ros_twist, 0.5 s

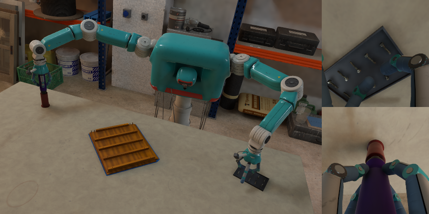R 293 -783 145, 0 0 -100, -79 -62 0, 29, tips 0 -21 123, 21 0 123, 0 22 122, -21 0 123. L 485 378 33, 0 0 -100, -28 -96 0, 16, tips 0 18 111, 96 0 109, 0 -11 111, -96 0 109. Base. Camera 1486 69 915, -84 -12 -53, -21 97 12

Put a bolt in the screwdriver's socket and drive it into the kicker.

right_twist: {linear: {x: 0.000, y: 0.000, z: 0.000}, angular: {x: 0.00, y: 0.00, z: 0.00}}
right_gripper: {position: 0.014}
right_thumb: {thumb_x: 0.000, thumb_y: 0.000, thumb_z: 0.000}
right_index: {index_x: 0.000, index_y: -0.002, index_z: 0.001}
right_middle: {middle_x: 0.000, middle_y: 0.000, middle_z: 0.000}
right_ring: {ring_x: 0.000, ring_y: -0.002, ring_z: -0.001}
left_twist: {linear: {x: 0.000, y: 0.000, z: 0.000}, angular: {x: 0.00, y: 0.00, z: 0.00}}
left_gripper: {position: 0.000}
left_thumb: {thumb_x: 0.000, thumb_y: -0.014, thumb_z: -0.008}
left_index: {index_x: -0.017, index_y: 0.000, index_z: 0.013}
left_middle: {middle_x: 0.000, middle_y: 0.018, middle_z: -0.011}
left_ring: {ring_x: 0.017, ring_y: 0.000, ring_z: 0.014}
cmd_vel: {linear: {x: 0.000, y: 0.000}, angular: {z: 0.000}}
